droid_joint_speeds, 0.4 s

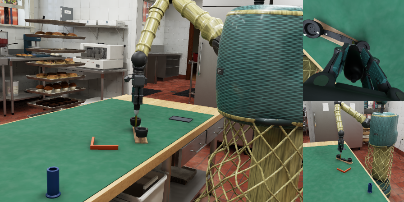R joints 147 46 -1 133 -88 -39 51, 500 -399 188, 0 -6 -100, 9 -99 6, 32. Torso joints 733. Base. Camera 775 1249 523, -21 -96 -20, -98 20 5

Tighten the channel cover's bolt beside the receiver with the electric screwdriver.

[-0.16, -0.31, 0.14, 0.10, -0.27, -0.07, 0.56, 0.80, 0.000, 0.000, 0.000, 0.000]
